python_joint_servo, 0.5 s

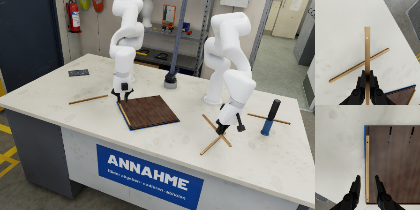R joints 66 9 -43 132 9 41 154, 466 -151 96, 0 0 -100, -68 73 0, 30. L joints 33 16 -51 126 37 47 0, 532 428 111, 13 -22 -97, 67 -70 25, 8. Camera 1533 415 805, -81 -26 -52, -35 93 7
right.servo_j([1.158, 0.162, -0.746, 2.312, 0.165, 0.718, 2.690])
right.gripper.move(0.030)
left.servo_j([0.579, 0.272, -0.897, 2.197, 0.653, 0.820, 0.005])
left.gripper.move(0.008)

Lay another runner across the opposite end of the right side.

right.servo_j([1.121, 0.179, -0.717, 2.287, 0.284, 0.747, 2.621])
left.servo_j([0.741, 0.032, -0.803, 2.391, 0.635, 0.651, 0.122])
left.gripper.move(0.000)
